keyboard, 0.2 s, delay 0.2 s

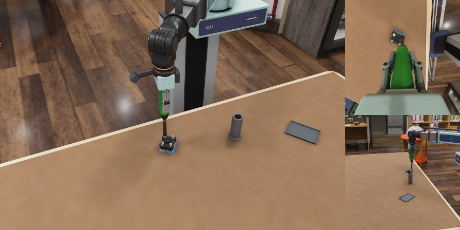R -25 700 855, 0 100 1, -22 0 97, 33. Base. Camera 879, 0 66 75, 100 0 0

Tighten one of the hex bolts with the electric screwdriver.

> x10
